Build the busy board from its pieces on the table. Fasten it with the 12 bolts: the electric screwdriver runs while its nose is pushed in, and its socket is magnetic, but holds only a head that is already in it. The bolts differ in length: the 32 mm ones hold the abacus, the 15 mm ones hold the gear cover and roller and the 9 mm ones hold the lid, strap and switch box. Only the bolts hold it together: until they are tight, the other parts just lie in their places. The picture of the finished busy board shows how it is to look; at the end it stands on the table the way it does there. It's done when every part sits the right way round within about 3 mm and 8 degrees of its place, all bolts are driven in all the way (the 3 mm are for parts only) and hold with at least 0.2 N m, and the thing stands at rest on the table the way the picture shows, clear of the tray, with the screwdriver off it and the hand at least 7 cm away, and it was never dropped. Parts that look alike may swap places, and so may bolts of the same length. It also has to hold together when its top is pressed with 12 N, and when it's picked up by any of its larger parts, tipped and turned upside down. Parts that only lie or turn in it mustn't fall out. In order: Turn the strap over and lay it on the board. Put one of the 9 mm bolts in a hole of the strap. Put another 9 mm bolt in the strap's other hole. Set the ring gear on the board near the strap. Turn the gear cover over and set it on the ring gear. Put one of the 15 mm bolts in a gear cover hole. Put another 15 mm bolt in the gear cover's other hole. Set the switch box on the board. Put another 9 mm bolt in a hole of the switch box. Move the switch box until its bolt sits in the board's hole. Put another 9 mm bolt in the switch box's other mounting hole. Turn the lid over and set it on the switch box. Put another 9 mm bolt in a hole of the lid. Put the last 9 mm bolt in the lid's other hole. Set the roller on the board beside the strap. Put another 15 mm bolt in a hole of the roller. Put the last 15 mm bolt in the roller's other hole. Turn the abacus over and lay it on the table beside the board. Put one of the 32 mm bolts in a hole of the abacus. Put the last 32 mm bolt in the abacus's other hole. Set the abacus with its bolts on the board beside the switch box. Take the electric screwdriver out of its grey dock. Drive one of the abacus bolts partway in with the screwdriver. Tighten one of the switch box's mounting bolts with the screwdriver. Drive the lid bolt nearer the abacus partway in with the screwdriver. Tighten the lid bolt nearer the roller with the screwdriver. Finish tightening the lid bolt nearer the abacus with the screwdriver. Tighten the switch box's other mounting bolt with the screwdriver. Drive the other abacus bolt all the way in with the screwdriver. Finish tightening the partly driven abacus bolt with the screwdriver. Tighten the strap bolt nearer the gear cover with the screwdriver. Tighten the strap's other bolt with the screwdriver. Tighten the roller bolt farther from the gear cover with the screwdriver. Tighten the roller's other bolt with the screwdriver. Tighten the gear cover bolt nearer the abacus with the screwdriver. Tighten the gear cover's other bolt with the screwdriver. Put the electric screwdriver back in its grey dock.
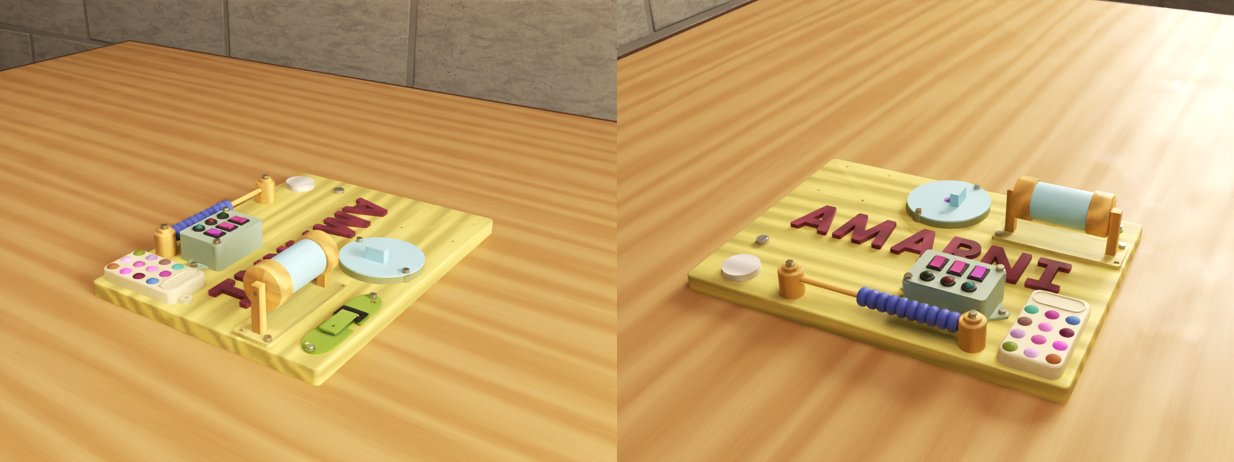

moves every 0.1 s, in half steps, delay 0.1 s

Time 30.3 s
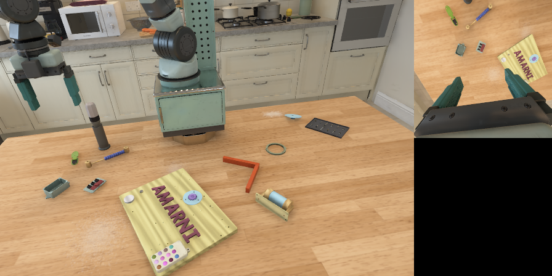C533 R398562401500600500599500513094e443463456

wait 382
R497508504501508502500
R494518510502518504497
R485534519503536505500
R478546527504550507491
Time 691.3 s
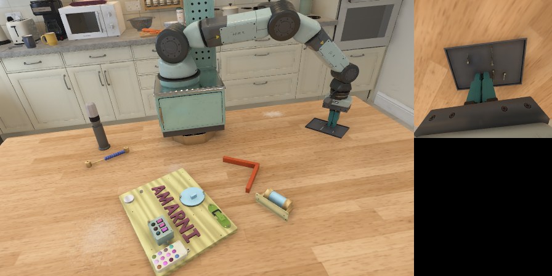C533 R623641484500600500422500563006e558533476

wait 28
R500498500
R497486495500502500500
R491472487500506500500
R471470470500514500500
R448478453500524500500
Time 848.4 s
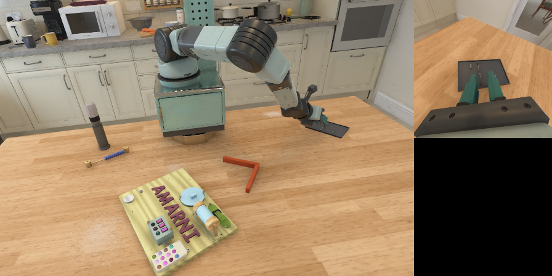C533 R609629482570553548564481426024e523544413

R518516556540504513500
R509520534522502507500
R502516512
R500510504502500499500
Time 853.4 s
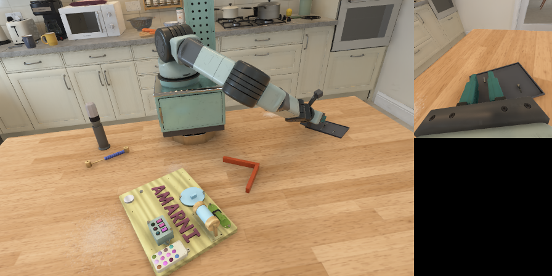C533 R612633490569547556563500422024e521560412

R503502501501496502500
R505508502501492502489
R507512505500488500500
R505514506500488500500
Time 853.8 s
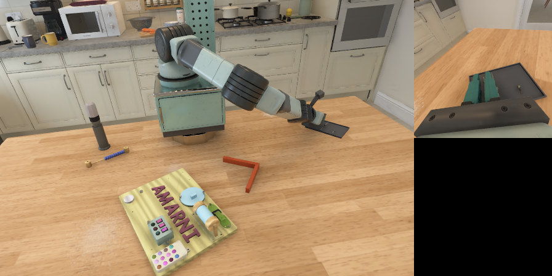C533 R613634491565547559567500426013e520565412

R506512503500492500500
R508510503500496500500
R508508503
R506508503500498500503
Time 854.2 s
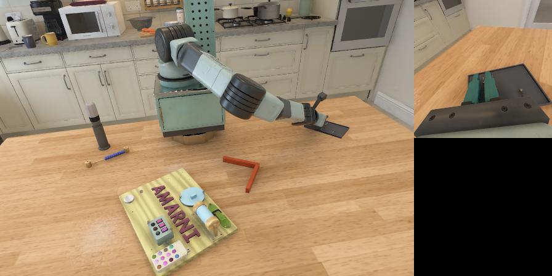C533 R614637491563547562570500429013e519570413

R504506503
hold
R500500500500500500495
R500500500500500500484
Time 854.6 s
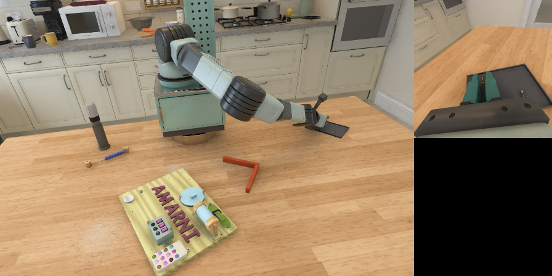C533 R615637492562547562571500429016e519571414

hold
hold
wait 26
R497494499
R495480496498502501500
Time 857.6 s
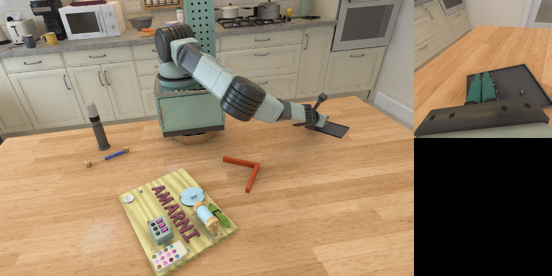C533 R615637492562547562571500429006e519571414

R486470482496504502500
R471470457491508505500
R457474430488512506500
R445482416484514508500e482382478
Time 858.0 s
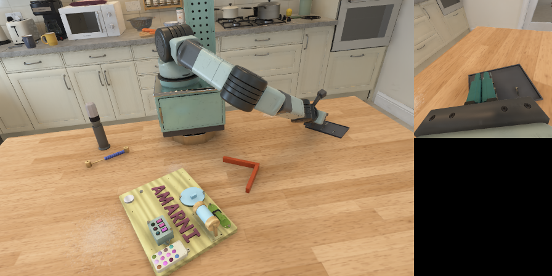C533 R611632485564551557567498426006e518554409

R436490412481516512500
R429494411480518513500
R427498412481518515500
R427500412481518515500
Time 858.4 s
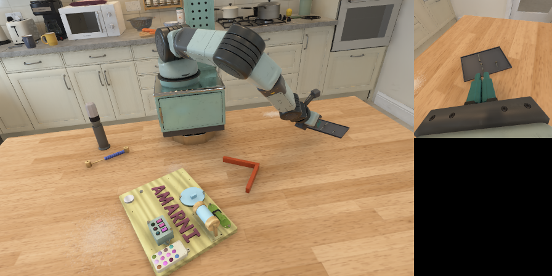C533 R597630467566562542558493419006e514530408

R427502412480520517500
R427504412479522520500
R429504415480522522500
R425502413481522524500
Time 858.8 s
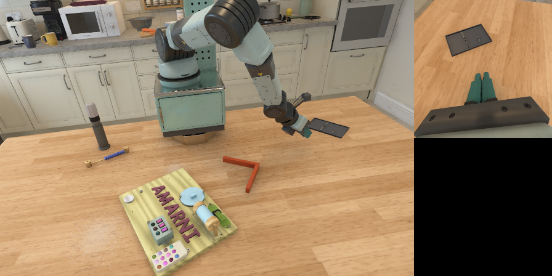C533 R582630449562575523547488413006e512513412

R422498412483522524500
R421496410484522526500
R419496409484522529500
R421498408484522529500
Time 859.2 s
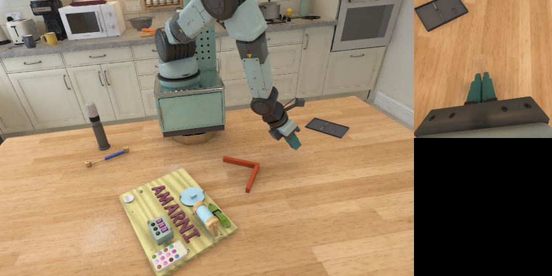C533 R566629431551586505535484408006e510501418

R420498407486522530500
R421498406490524532500
R426498406492524531500
R431500407493522531500
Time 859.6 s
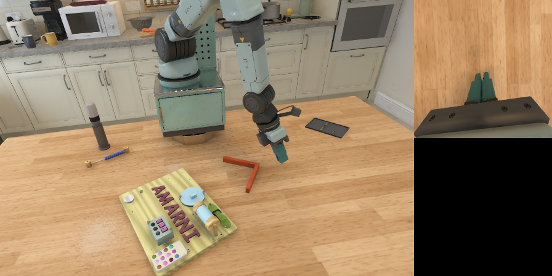C533 R549629411530595490523482404006e511494424

R433502411496520531500
R435502410497520533500
R432502409499520532500
R429498411501520529500e510522488
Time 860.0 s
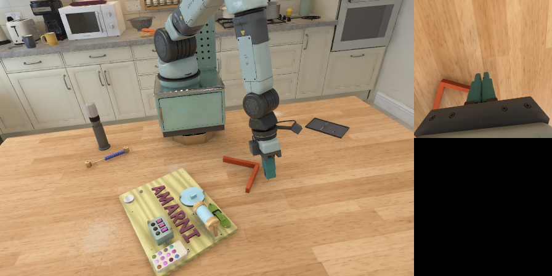C533 R535628392507598484512483402006e515495426

R428496414502518526500
R428492414503518528500
R427492412505518527500e492534468
R425490413506518524500
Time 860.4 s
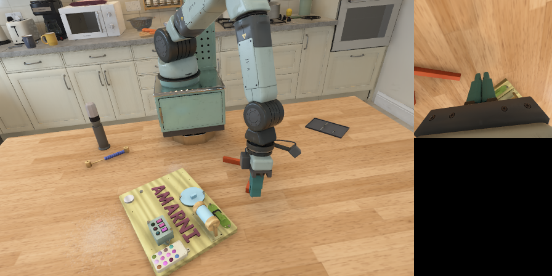C533 R520627374486598487501487401006e514501421

R428492418507516521500
R435494428506514520500
R446498445506510515500
R462500461503506510500
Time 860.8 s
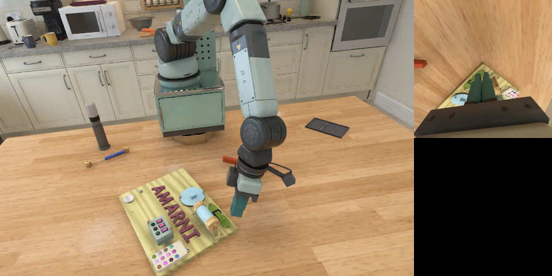C533 R506626358471596494492491401006e511509414

R477500478503504505500
hold
hold
hold
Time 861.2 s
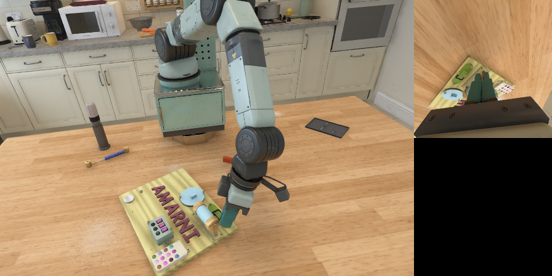C533 R502626354468595497490493401006e509511412

hold
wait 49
R500502500
R500506500
R500512500
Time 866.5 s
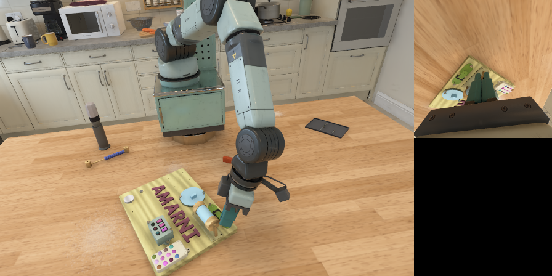C533 R502626354468595496490493401006e510512412

R500514500
R500512500
R501508497
R499508498
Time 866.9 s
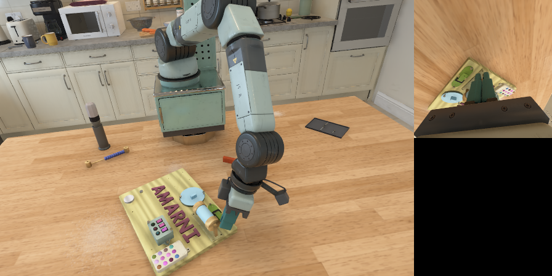C533 R502629354468595496490493401006e510514411

R497512499
R498514501
R498512501
R500510500
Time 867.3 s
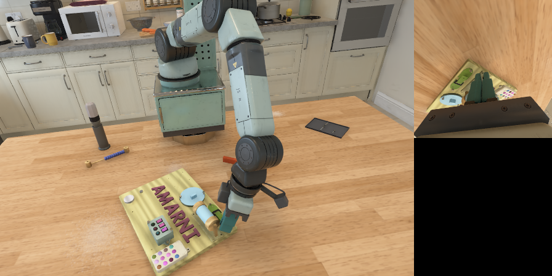C533 R501631354468595496490493401006e510515410

R502512499
R502512499
R500512500
R500512500
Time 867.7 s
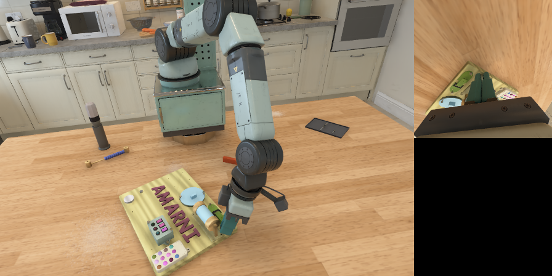C533 R502633354468595497490493401006e510517410

R500510500
R500506500
R500504500
R502506499
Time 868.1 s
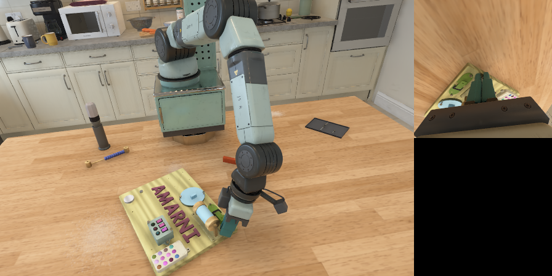C533 R501635354468595496490493401006e511519410

R502506499
R502504499
hold
hold
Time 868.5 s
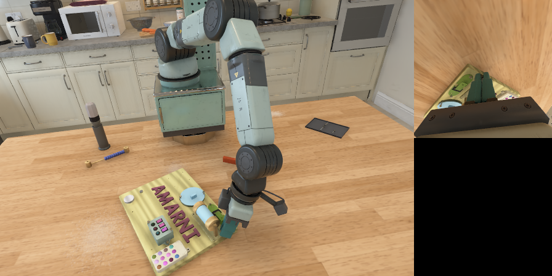C533 R502636354467595497490493401006e511519409

hold
hold
hold
hold
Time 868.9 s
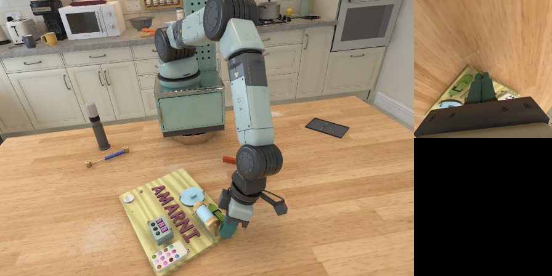C533 R502636354467595497490493401006e511519409

R502500499500500500514
R502500499500500500506
hold
hold
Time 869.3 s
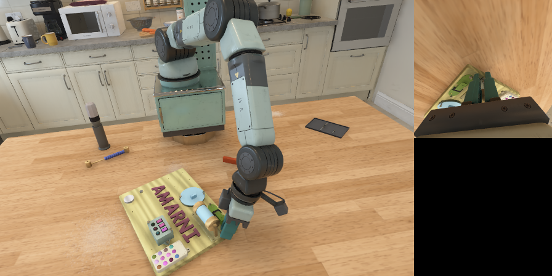C533 R502636354467594497490493401019e511520409

hold
hold
hold
hold
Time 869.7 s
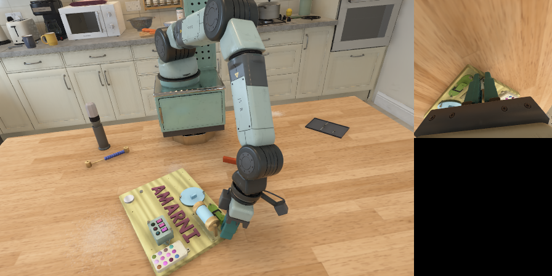C533 R502636354467595497490493401012e511520409

hold
hold
hold
hold
